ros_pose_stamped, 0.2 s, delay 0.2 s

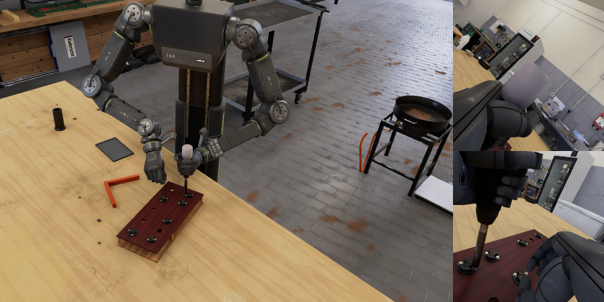R 469 35 847, 16 41 -90, 96 15 24, 2, tips 14 29 90, 15 50 92, 5 37 62, -8 34 55, -18 33 50. L 491 67 962, 51 -86 7, -85 -51 -13, 0, tips 30 -55 85, 17 -31 59, 4 -29 58, -8 -26 55, -18 -25 53. Base. Camera 1541 431 1787, -81 -14 -57, -22 97 8
right_pose: {position: {x: 0.4692, y: 0.0355, z: 0.8474}, orientation: {x: -0.614, y: -0.756, z: -0.215, w: 0.071}}
right_gripper: {position: 0.0024}
right_thumb: {thumb_x: 0.0144, thumb_y: 0.0285, thumb_z: 0.0902}
right_index: {index_x: 0.0153, index_y: 0.0503, index_z: 0.0918}
right_middle: {middle_x: 0.0055, middle_y: 0.0367, middle_z: 0.0624}
right_ring: {ring_x: -0.0084, ring_y: 0.0342, ring_z: 0.0551}
right_little: {little_x: -0.0182, little_y: 0.0332, little_z: 0.0504}
left_pose: {position: {x: 0.4914, y: 0.0670, z: 0.9623}, orientation: {x: 0.568, y: -0.374, z: 0.658, w: 0.322}}
left_gripper: {position: 0.0000}
left_thumb: {thumb_x: 0.0296, thumb_y: -0.0548, thumb_z: 0.0855}
left_index: {index_x: 0.0166, index_y: -0.0307, index_z: 0.0585}
left_middle: {middle_x: 0.0044, middle_y: -0.0293, middle_z: 0.0584}
left_ring: {ring_x: -0.0076, ring_y: -0.0256, ring_z: 0.0553}
left_little: {little_x: -0.0180, little_y: -0.0247, little_z: 0.0529}
base: {forward: 0.0000, left: 0.0000, turn_left: 0.000}

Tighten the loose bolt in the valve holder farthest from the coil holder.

right_pose: {position: {x: 0.4691, y: 0.0356, z: 0.8474}, orientation: {x: -0.614, y: -0.756, z: -0.215, w: 0.071}}
right_thumb: {thumb_x: 0.0152, thumb_y: 0.0288, thumb_z: 0.0902}
right_index: {index_x: 0.0153, index_y: 0.0499, index_z: 0.0917}
right_middle: {middle_x: 0.0047, middle_y: 0.0368, middle_z: 0.0621}
right_ring: {ring_x: -0.0084, ring_y: 0.0342, ring_z: 0.0549}
right_little: {little_x: -0.0181, little_y: 0.0332, little_z: 0.0505}
left_pose: {position: {x: 0.4914, y: 0.0647, z: 0.9547}, orientation: {x: 0.569, y: -0.377, z: 0.657, w: 0.320}}
left_thumb: {thumb_x: 0.0278, thumb_y: -0.0585, thumb_z: 0.0833}
left_index: {index_x: 0.0183, index_y: -0.0388, index_z: 0.0455}
left_middle: {middle_x: 0.0041, middle_y: -0.0366, middle_z: 0.0476}
left_ring: {ring_x: -0.0086, ring_y: -0.0348, ring_z: 0.0415}
left_little: {little_x: -0.0181, little_y: -0.0329, little_z: 0.0382}
base: {forward: 0.0001, left: -0.0001, turn_left: 0.000}
